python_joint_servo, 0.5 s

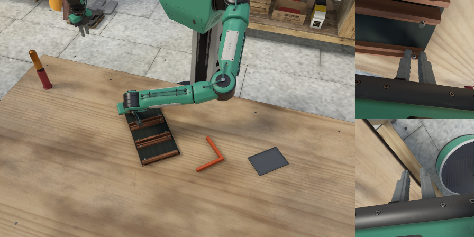R joints 45 84 -52 122 -98 86 130, 431 -441 159, 0 0 -100, -100 5 0, 18. L joints 65 28 -82 77 101 -70 -80, 609 53 41, -23 -48 -85, 86 -50 5, 13. Torso joints 631. Base. Camera 1186 827 1122, -49 -40 -77, -64 77 0
right.servo_j([0.778, 1.462, -0.911, 2.132, -1.712, 1.505, 2.271])
right.gripper.move(0.018)
left.servo_j([1.138, 0.485, -1.432, 1.347, 1.756, -1.218, -1.390])
left.gripper.move(0.013)
torso.move(0.631)
base.move(0.000, 0.000, 0.000)

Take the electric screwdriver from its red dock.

left.servo_j([1.168, 0.499, -1.412, 1.387, 1.764, -1.251, -1.350])
